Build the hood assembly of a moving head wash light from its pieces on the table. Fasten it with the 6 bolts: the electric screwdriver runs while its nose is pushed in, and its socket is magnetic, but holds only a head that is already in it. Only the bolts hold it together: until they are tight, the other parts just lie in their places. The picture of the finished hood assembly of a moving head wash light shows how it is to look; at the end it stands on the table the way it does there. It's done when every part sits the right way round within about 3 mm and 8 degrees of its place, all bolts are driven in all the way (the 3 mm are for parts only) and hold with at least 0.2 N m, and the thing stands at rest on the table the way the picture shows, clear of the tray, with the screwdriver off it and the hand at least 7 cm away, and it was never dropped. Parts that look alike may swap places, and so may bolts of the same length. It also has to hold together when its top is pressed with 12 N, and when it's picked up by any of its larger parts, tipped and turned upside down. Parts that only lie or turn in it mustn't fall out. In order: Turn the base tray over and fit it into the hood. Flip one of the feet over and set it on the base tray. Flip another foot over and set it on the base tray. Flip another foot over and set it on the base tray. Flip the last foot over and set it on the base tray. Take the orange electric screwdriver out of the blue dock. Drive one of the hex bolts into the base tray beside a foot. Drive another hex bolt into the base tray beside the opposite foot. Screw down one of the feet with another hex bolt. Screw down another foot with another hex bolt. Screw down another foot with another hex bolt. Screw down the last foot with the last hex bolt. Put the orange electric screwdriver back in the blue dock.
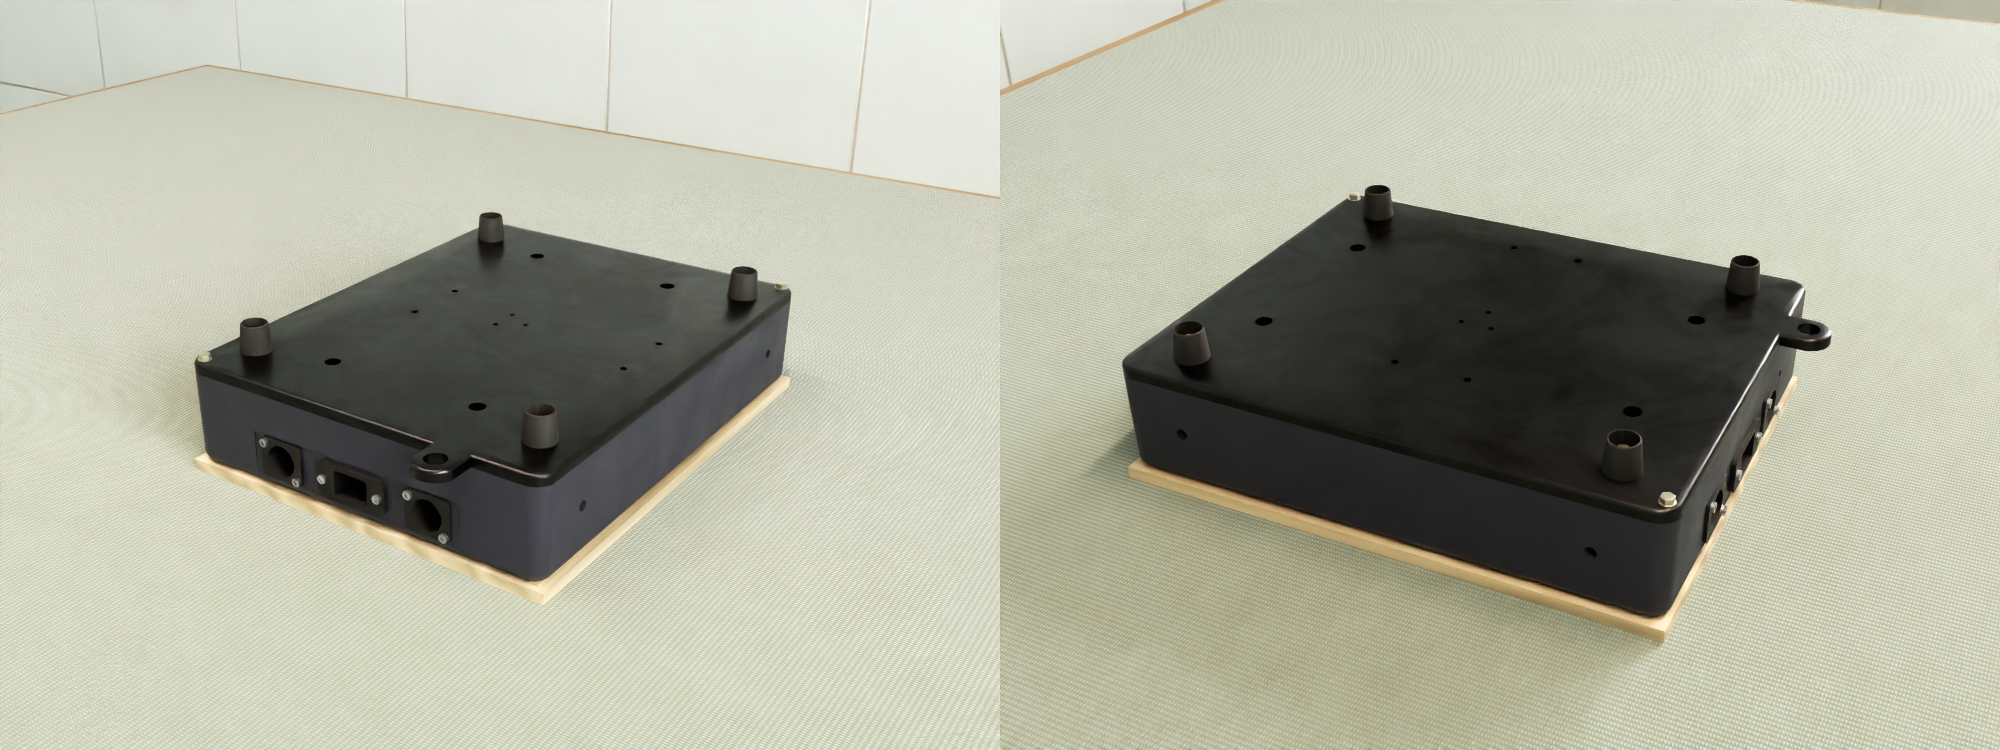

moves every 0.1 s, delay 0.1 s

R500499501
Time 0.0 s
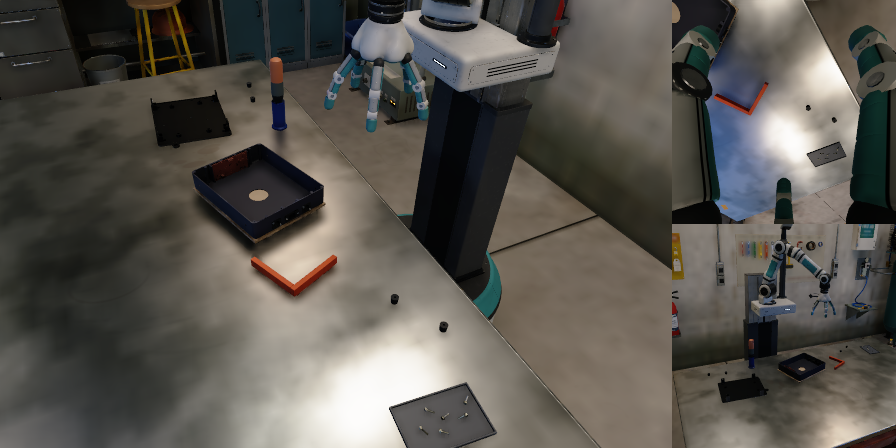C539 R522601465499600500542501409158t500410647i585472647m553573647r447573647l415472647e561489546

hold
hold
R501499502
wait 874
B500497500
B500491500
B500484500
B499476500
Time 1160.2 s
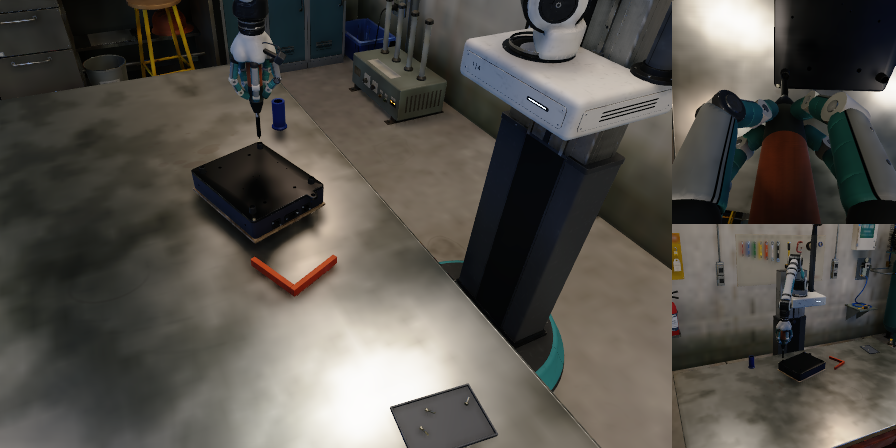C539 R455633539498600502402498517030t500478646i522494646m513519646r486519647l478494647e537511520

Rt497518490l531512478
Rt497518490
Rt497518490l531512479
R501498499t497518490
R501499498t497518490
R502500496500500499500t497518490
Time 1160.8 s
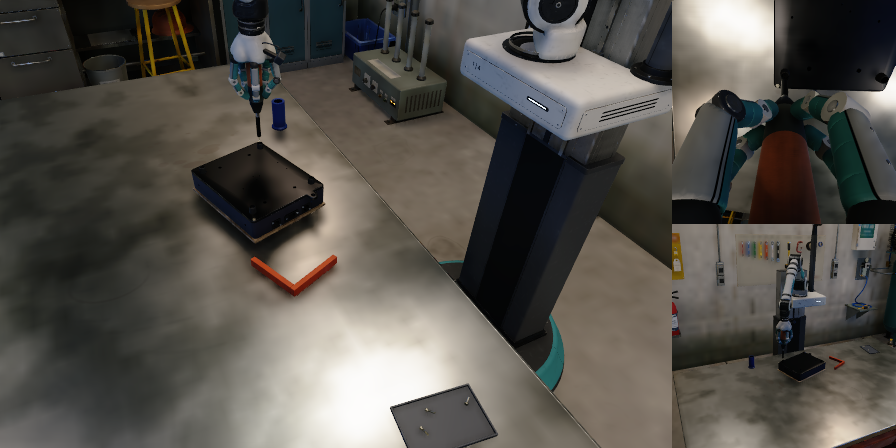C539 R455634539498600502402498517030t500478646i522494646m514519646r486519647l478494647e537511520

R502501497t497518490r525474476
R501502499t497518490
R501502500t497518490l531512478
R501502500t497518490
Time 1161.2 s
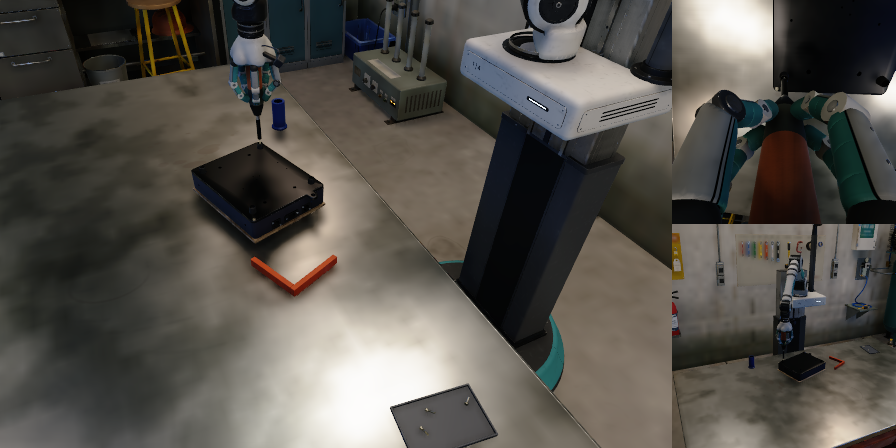C539 R455635538499600502402499517030t500478646i522494646m514519646r487520647l478494647e537512520

R501501500t497518490r524474476
R501501500t497518490
R502501500t497518490
R502500500t497518490m477477478
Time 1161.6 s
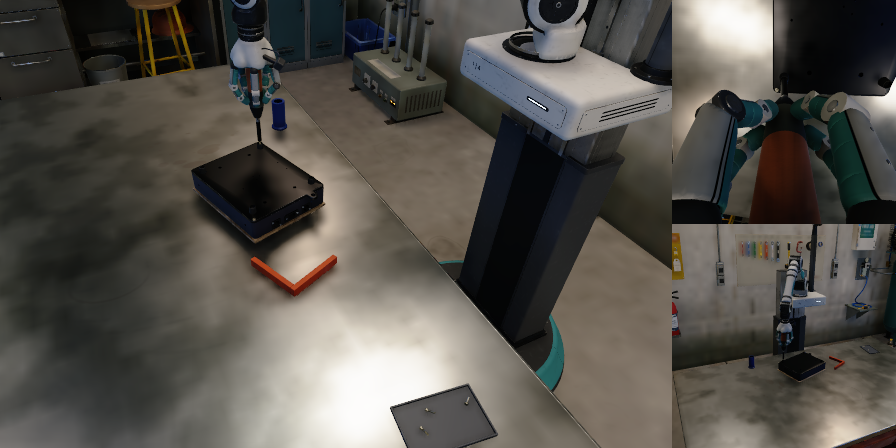C539 R455637538499600502402499517030t500478646i522494646m514519646r487520647l478494646e536513520

Rt497518490l531511479
Rt497518490
Rt497518490l531511478
Rt497518490
Rt497518490
R501498500t497518490
R500498500t497518490
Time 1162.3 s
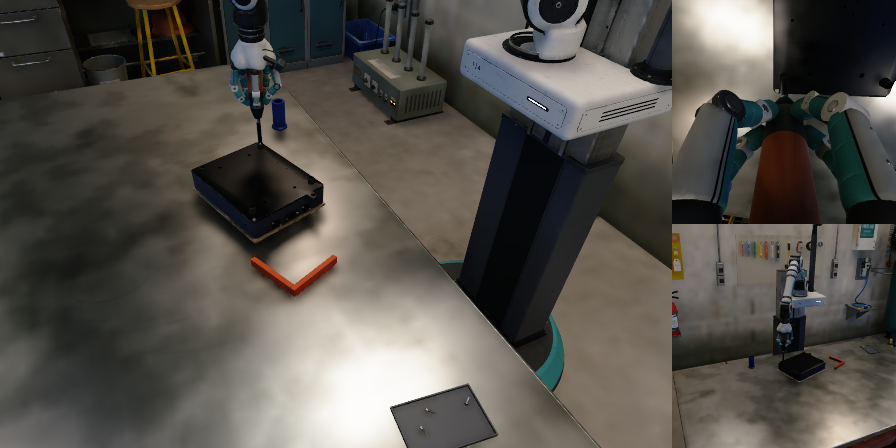C539 R455637538499600501402499517030t500478646i522494646m514519646r487520647l478494646e536513520

R500499501t497518490
R501500500t497518490
R501501500t497518490
R501501500t497518490
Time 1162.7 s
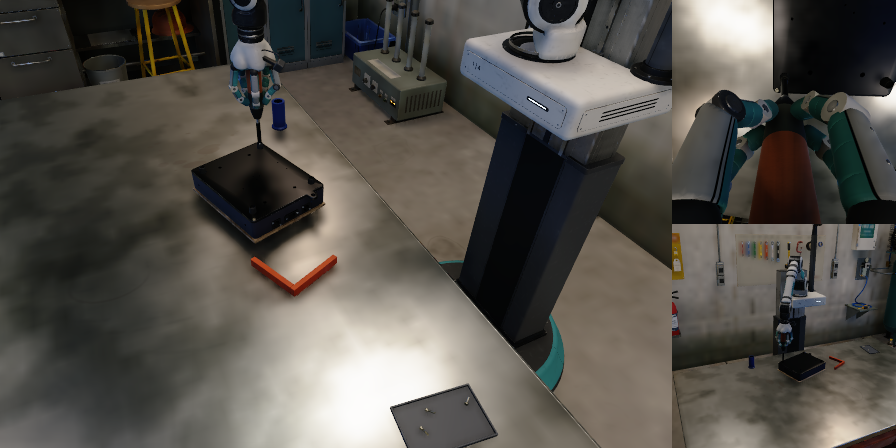C539 R455638538499600501402499517030t500478646i522494646m514519646r487520647l478494646e535514520

R502500500t497518490
R502499500t497518490
R502500499t497518490
Rt497518490
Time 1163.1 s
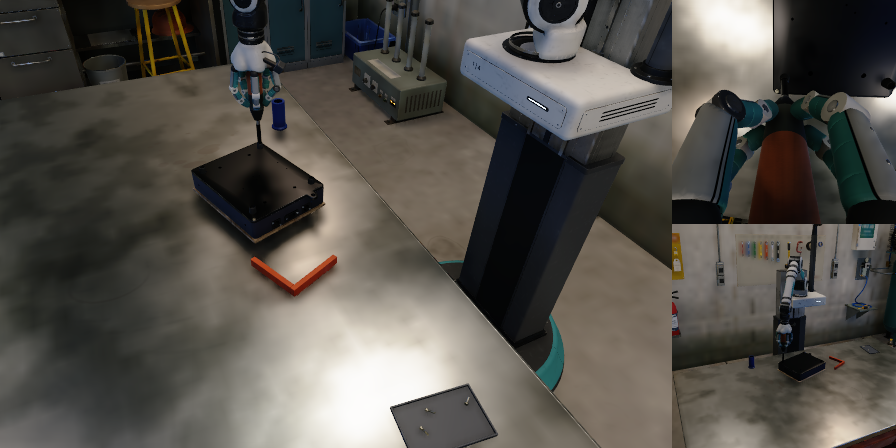C539 R455638538499600502402499517030t500478646i522494646m514519646r487520647l478494646e535514520

Rt497518490l531511479
R501500500t497518490
Rt497518490
Rt497518490
Rt497518490
Rt497518490
Rt497518490
Rt497518490
Rt497518490
Rt497518490
Rt497518490
Rt497518490
Rt497518490
Rt497518490
Rt497518490
Rt497518490
Rt497518490
Rt497518490
Rt497518490
Rt497518490
Rt497518490
Rt497518490
Rt497518490
Rt497518490
R500500500t497518490
R499500501t497518490
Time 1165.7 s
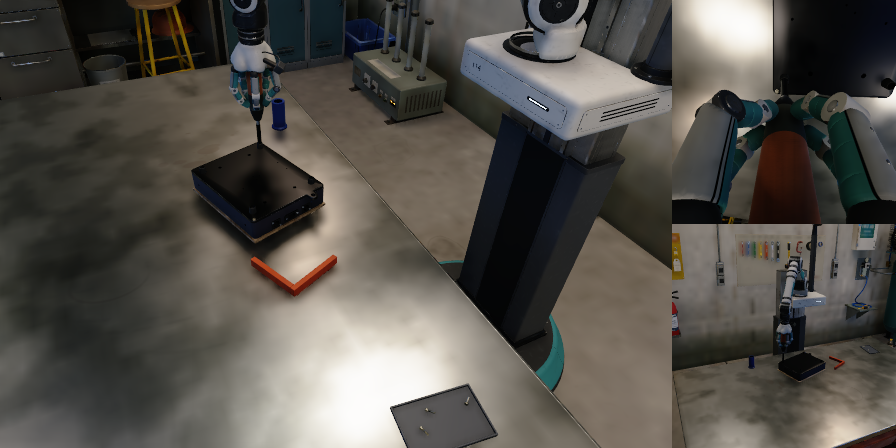C539 R455639538499600502402499517030t500478646i522494646m514519646r487520647l478494646e535514520

R499500501t497518490
R499500501t497518490
R499499501t497518490
R499499501t497518490
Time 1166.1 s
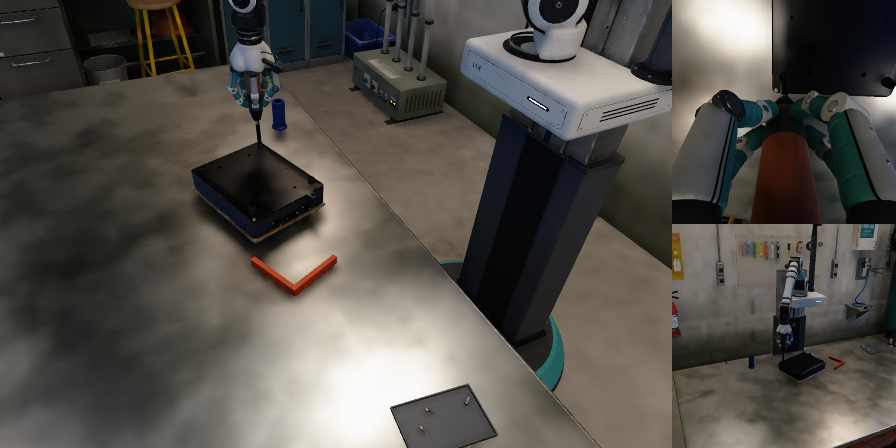C539 R454639539499600501402499517030t500478646i522494646m514519646r487520647l478494646e535515520

R499499501t497518490
Rt497518490
R501499500t497518490l531512478
R503499499t497518490
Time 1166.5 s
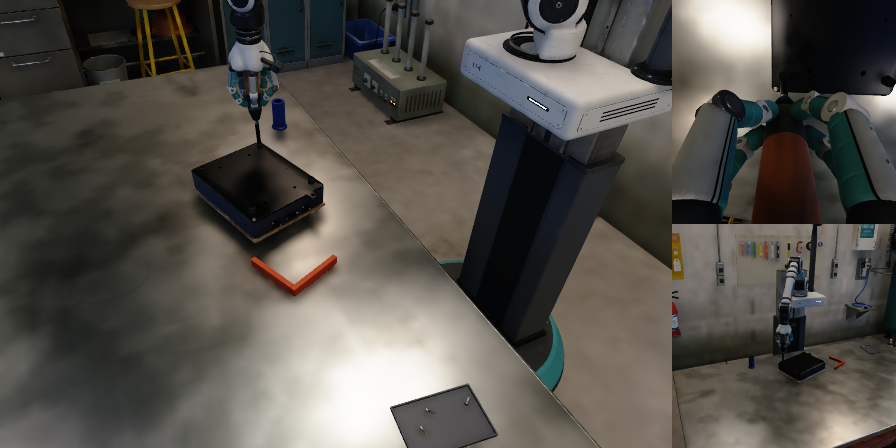C539 R454639539499600501402499517030t500478646i522494646m514519646r487520647l478494646e534516520

R504499499t497518490
R504499499t497518490l531511478
Rt497518490
Rt497518490
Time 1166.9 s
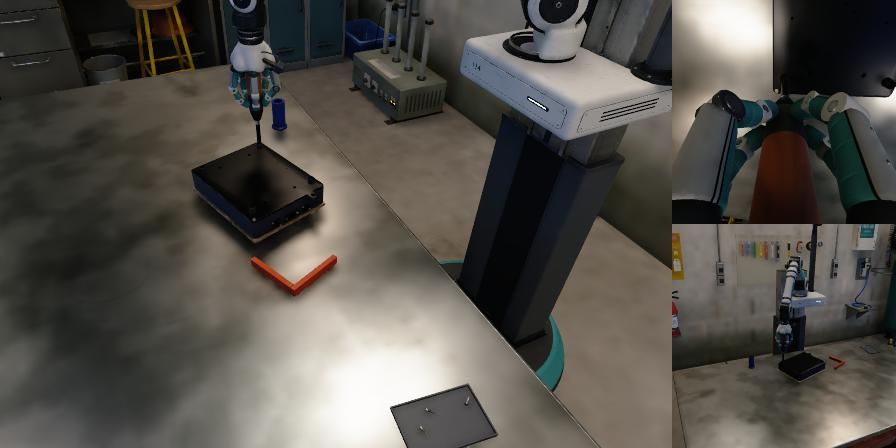C539 R455639539499600501402499517030t500478646i522494646m514519646r487520647l478494646e535515520

R501499500t497518490
Rt497518490
Rt497518490
Rt497518490
Rt497518490
Rt497518490
Rt497518490
Rt497518490
Rt497518490
Rt497518490
Rt497518490
Rt497518490
Rt497518490
Rt497518490
Rt497518490
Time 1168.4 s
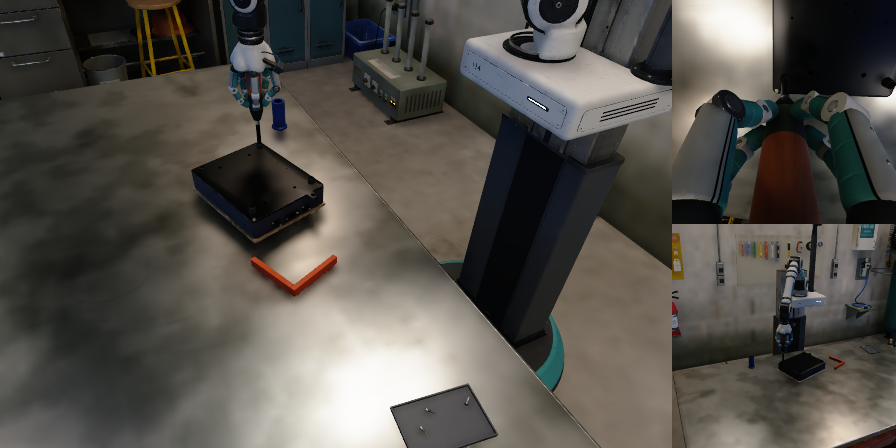C539 R455639539499600501402499517030t500478646i522494646m514519646r487520647l478494646e535515520

Rt497518490
Rt497518490
Rt497518490
Rt497518490
Rt497518490
Rt497518490
Rt497518490
Rt497518490
Rt497518490
R501500500t497518490
R501501500t497518490
Rt497518491
R502501500t497518491
Rt497518491
R501501500t497518490m477477479l531511479
